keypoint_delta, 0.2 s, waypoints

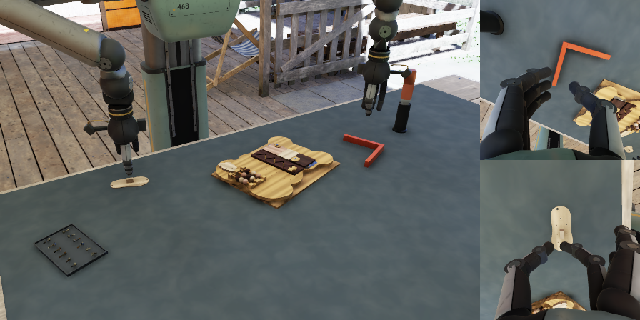R -300 587 995, 0 100 0, -24 0 97, 8, tips 0 -19 144, 23 88 140, 0 7 144, -23 90 139. L 394 510 1212, 0 100 0, -43 0 -90, 28, tips 0 24 145, 23 -22 147, 0 -22 147, -23 -22 146. Base. Camera 644, 0 50 87, 100 0 0

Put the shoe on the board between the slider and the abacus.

R496526504502500493498500507t500501501i500513491m500509502r500511491 L500498502496500493501501500t500501500 B500500500
